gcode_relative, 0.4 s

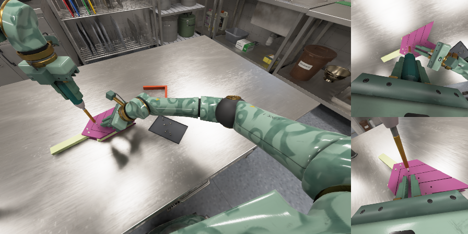R 585 151 44, 30 80 -52, 94 -34 0, 9. L 598 191 198, 0 0 -100, -34 -94 0, 30. Base. Head -18 52. Camera 184 -24 499, 59 -19 -79, -32 -95 0

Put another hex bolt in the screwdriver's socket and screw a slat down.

T1 G91 G1 X0.0 Y0.0 Z0.0 A0.0 B0.0 C0.0 S9.5
T2 G91 G1 X-0.2 Y0.0 Z-4.8 A0.0 B0.0 C0.0 S0.4
